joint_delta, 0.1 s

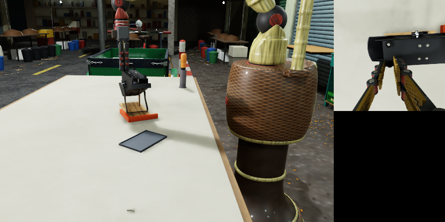R joints 0 36 10 84 0 50 -21, 701 -1 195, -1 0 -100, -35 94 0, 21. Torso joints 236. Base. Camera 454 1289 400, 3 -95 -31, -100 -3 1

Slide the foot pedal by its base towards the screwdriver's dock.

R500493497502500508500501 B500500500
